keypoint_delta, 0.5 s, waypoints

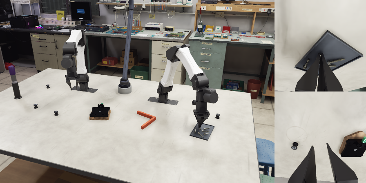R -400 649 1478, 7 98 -21, 97 -2 25, 28. L 336 761 1213, -1 95 -31, 100 -2 -8, 4. Camera 777, 0 41 91, 100 1 0

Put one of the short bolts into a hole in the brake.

R550485471516495483506483449 L476470488487490473496491477
